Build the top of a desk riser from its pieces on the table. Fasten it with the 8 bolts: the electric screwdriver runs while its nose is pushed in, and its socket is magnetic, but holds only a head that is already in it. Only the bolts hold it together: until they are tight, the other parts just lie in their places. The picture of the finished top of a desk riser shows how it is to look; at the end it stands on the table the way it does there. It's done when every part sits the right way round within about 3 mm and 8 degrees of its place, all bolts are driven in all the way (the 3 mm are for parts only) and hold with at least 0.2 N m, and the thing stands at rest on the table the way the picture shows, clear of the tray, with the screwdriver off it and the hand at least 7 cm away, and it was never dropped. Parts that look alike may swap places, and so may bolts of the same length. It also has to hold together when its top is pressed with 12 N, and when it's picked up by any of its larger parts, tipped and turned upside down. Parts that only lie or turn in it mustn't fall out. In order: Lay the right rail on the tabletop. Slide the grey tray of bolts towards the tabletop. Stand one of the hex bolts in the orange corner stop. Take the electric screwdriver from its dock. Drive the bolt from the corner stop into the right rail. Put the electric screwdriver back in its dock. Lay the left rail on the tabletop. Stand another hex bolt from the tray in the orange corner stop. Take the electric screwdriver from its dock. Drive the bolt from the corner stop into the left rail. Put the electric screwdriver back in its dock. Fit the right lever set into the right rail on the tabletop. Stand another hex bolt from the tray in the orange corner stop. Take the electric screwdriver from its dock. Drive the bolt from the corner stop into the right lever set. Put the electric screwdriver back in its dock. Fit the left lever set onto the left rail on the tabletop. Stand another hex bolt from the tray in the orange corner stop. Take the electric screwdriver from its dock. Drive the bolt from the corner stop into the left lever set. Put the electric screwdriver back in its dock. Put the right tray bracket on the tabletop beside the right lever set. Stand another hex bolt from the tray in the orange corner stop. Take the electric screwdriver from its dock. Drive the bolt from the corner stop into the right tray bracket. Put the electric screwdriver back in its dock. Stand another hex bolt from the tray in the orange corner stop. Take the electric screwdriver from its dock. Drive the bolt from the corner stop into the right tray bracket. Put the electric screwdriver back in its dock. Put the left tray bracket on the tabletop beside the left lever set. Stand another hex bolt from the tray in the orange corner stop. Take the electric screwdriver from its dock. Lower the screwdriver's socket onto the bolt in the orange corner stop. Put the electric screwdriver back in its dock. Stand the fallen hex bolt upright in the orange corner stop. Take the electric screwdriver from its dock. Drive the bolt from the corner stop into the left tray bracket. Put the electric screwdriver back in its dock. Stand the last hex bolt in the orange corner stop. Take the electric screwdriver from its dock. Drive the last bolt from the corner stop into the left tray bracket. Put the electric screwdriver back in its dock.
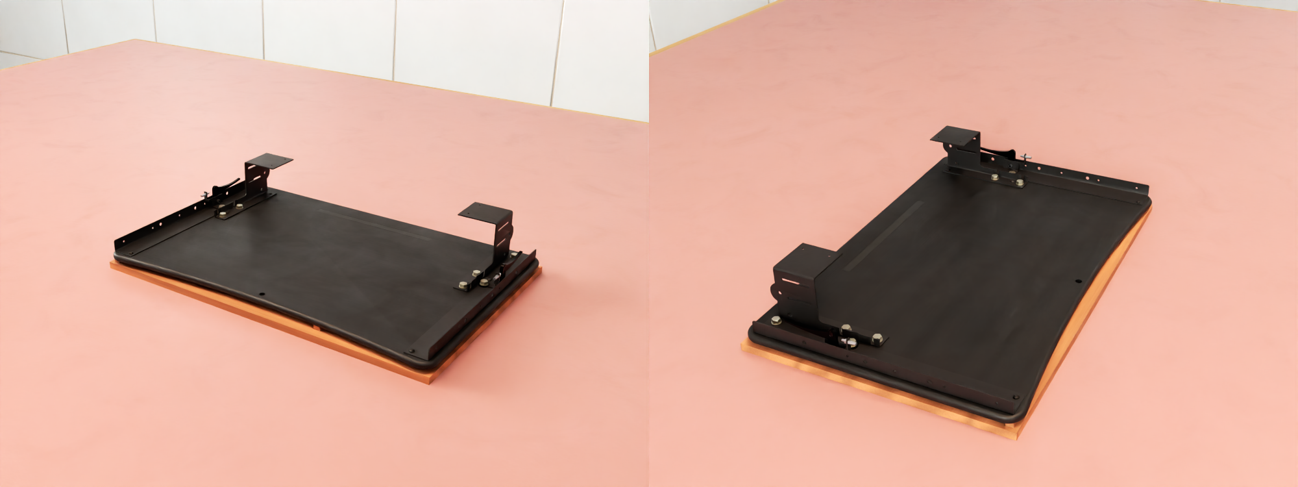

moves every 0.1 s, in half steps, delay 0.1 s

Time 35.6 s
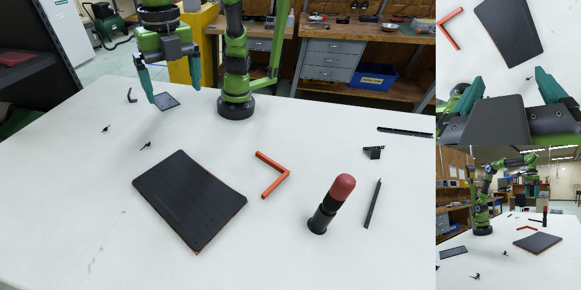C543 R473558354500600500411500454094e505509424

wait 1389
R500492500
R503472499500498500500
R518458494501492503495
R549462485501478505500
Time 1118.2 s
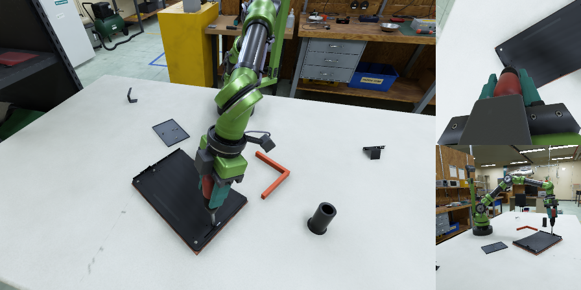C543 R491597313476596488454500589041e524528394

hold
R502508501
hold
hold
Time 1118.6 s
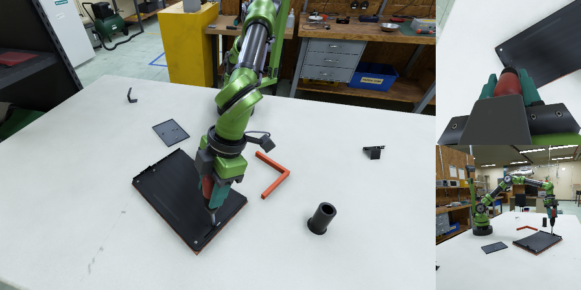C543 R491597313476596488454500589041e524528394

R501508503
hold
hold
hold
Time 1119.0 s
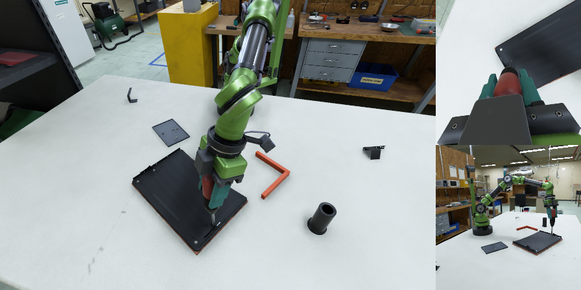C543 R491597313476596488454500589041e524528395

hold
hold
hold
hold
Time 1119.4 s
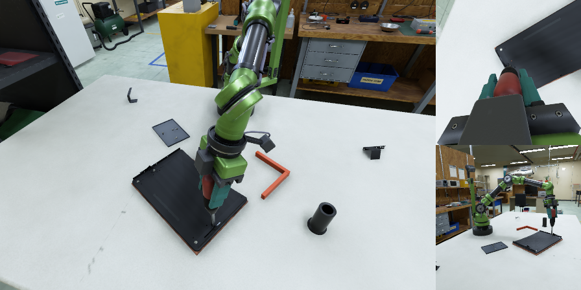C543 R491597313476596488454500589041e524528395

hold
hold
hold
hold
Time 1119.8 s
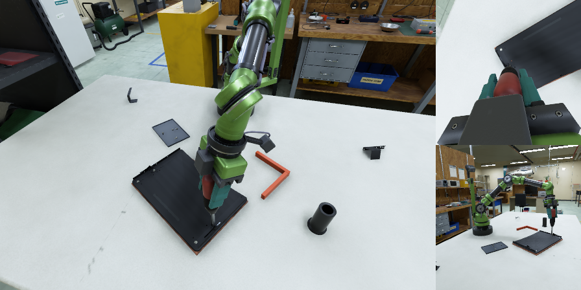C543 R491597313476596488454500589041e524528395

R500508500
hold
hold
hold
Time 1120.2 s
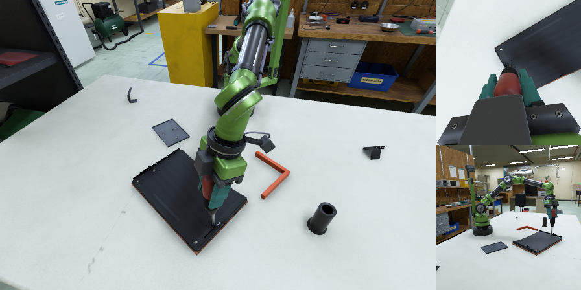C543 R491597313476596488454500589041e524529394

hold
R501506503
hold
hold
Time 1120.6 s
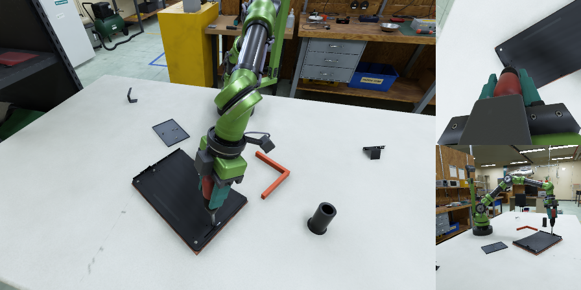C543 R491597313476596488454500589041e524528394

hold
hold
hold
hold
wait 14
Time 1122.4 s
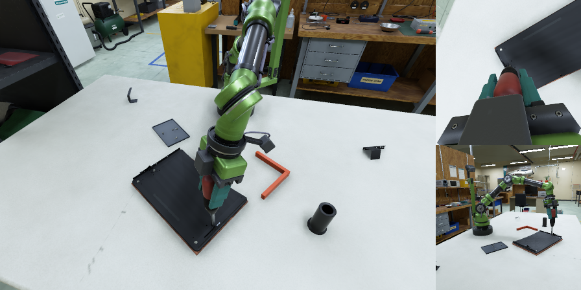C543 R491597313476596488454500589041e524528394

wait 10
R500504500
R500500500
R500498500
R500496500
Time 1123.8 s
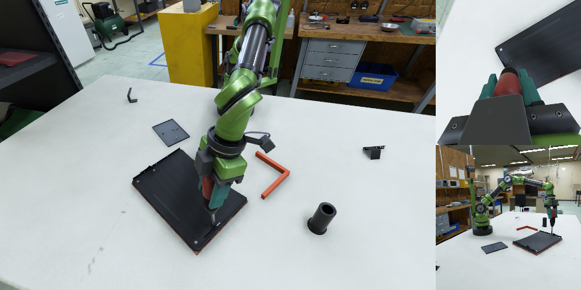C543 R491597313476597488454499589041e524529394

hold
hold
hold
hold
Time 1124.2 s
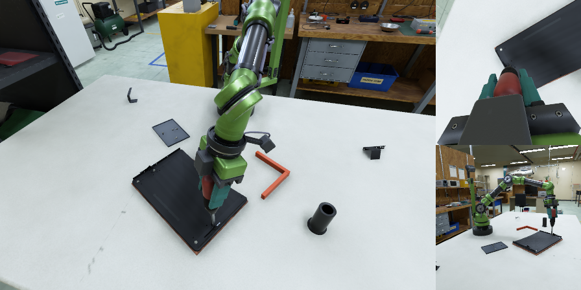C543 R491597313477597489454499589041e524529394

hold
hold
hold
R500498500
hold
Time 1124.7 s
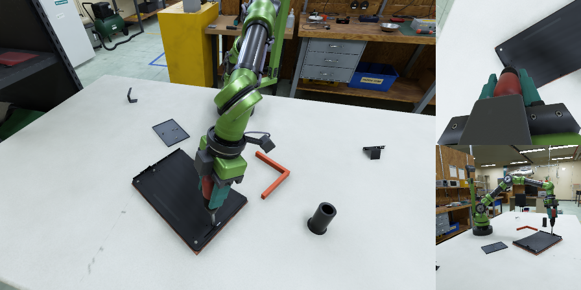C543 R491597313477597489454499589041e523529394

hold
hold
hold
hold
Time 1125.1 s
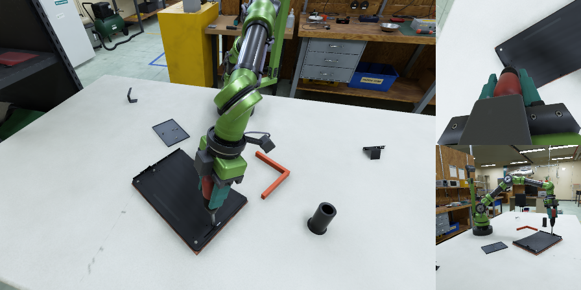C543 R491597313477597489454499589041e523529394

hold
hold
R502502501
hold
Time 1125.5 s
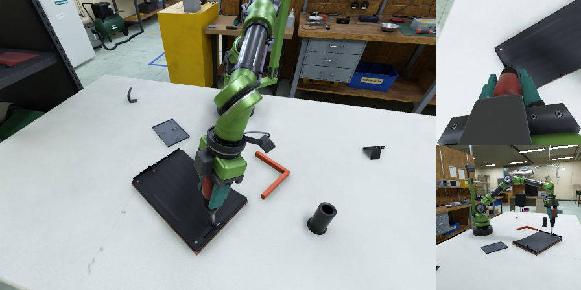C543 R491597313477597489454499589041e523529394

R501506503
hold
R501508503
hold
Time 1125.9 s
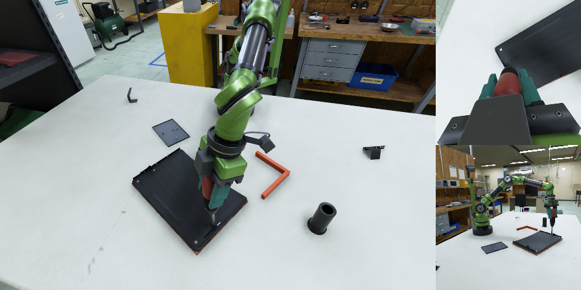C543 R491597313477596488454500589041e524528394

R502508501
hold
hold
R501508503
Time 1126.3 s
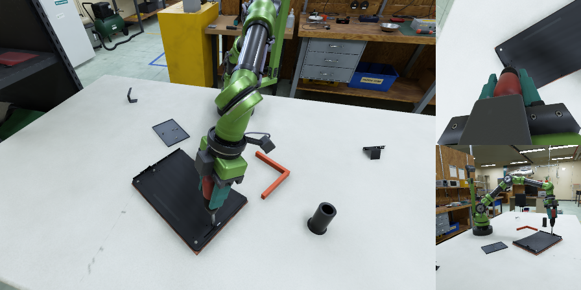C543 R491598313476596488454500589041e524529394

hold
hold
hold
hold
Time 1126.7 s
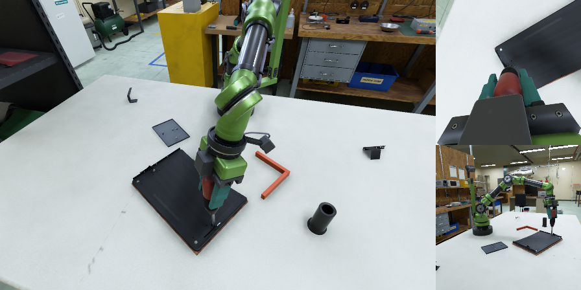C543 R491598313476596488454500589041e524528394

hold
hold
hold
hold
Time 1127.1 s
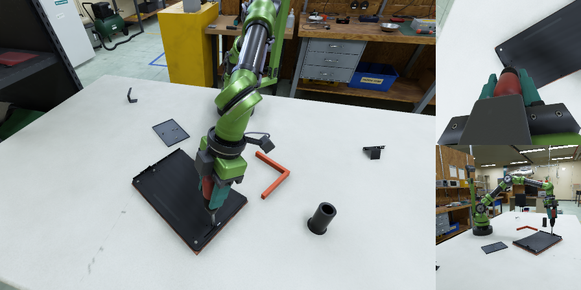C543 R491598313476596488454500589041e524528394

hold
hold
hold
R500506500
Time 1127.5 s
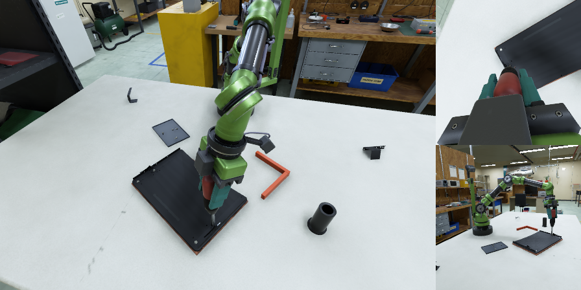C543 R491598313476596488454500589041e524528394

R500502500
R500500500
R500498500
R500496500
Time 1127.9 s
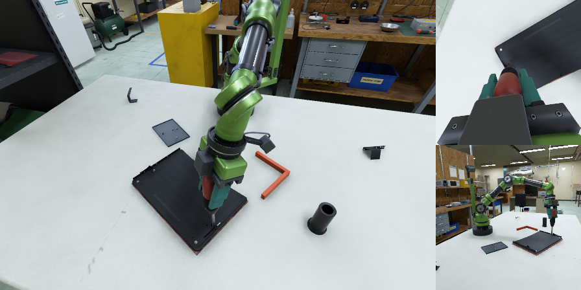C543 R491597313476597489454499589041e524529394

hold
hold
hold
hold
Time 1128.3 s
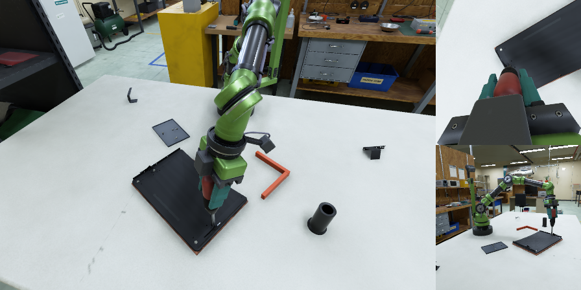C543 R491597313477597489454499589041e524529394

hold
hold
hold
R500498500
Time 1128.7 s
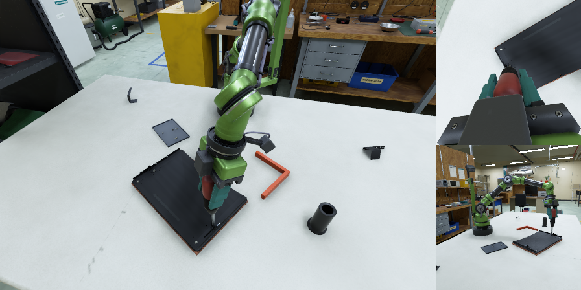C543 R491597313477597489454499589041e524529394

hold
hold
hold
hold
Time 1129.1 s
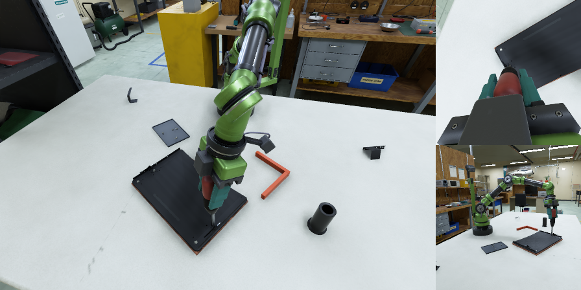C543 R491597313477597489454499589041e523529394

hold
hold
R503498502499500502500
R508498502499500506500
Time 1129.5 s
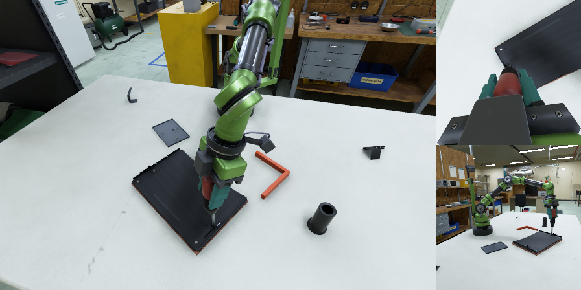C543 R491597313477597489454499589041e523529394

R512498503498500511500
R514498504497500512500
R516498505496500514500
R517500503498500515500
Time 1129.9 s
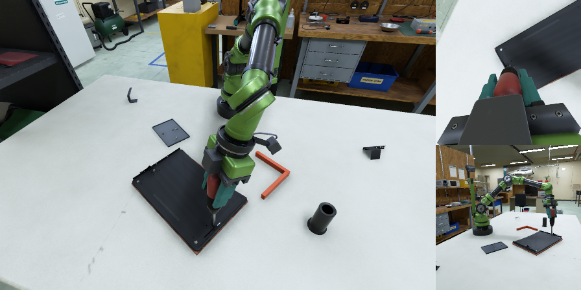C543 R493597314470594487454498589041e528528396

R520500503497500517500
R520502505497500517500
R520502505497500517500
R518502504497500517500
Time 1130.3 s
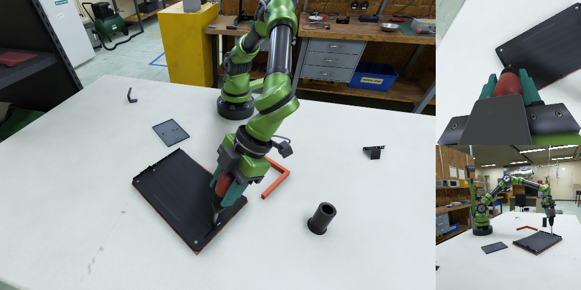C543 R497598315458589484455494589041e535527398

R518502504497500517500
R516502505498500515500
R512502503497500512500
R511502502498500511500
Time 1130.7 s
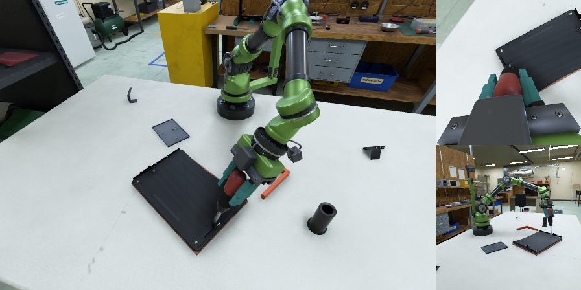C543 R501599315447583482456491589041e542529400

R508502502499500509500
hold
R500496500
R500494500
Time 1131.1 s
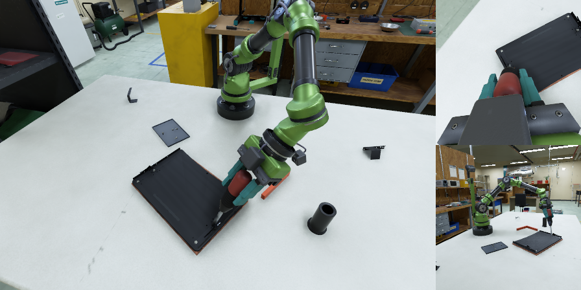C543 R503599316443580481456490589041e545530400

R502486501
R506474501
R509470501
R511472502
